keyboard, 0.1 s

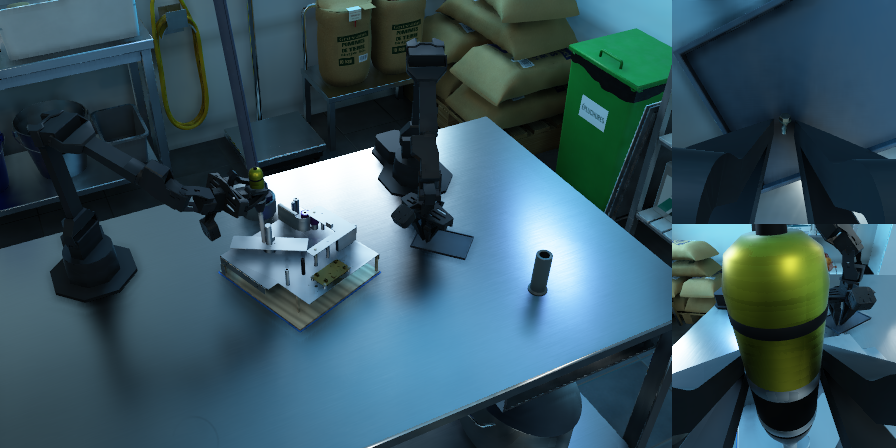R -195 1064 1458, 78 29 55, 58 -2 -81, 34. L 217 1292 1546, 0 100 0, 66 0 -75, 12. Camera 1308, -1 63 78, 100 1 0

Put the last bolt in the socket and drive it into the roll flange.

R> x5 L> x12
